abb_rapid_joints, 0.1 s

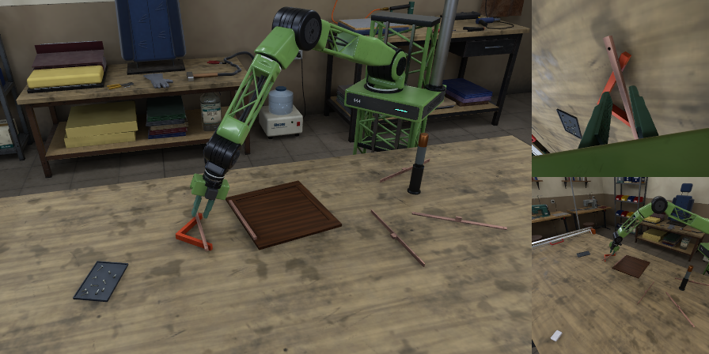R joints 5 65 72 -28 27 -35, 1117 -154 44, 29 -24 -93, -74 56 -38, 28. Torso joints 700. Base. Camera 1938 726 874, -70 -52 -50, -59 81 -1
MoveAbsJ [5.5,64.7,72.1,-28.1,27.3,-34.5], vmax, fine, tool0;
g_MoveTo 28.5;
Set_torso [700.0];
Set_base [0.0,0.0,0.0];

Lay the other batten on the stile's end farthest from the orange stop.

MoveAbsJ [7.0,66.0,66.5,-13.1,37.2,-49.8], vmax, fine, tool0;
g_MoveTo 32.5;
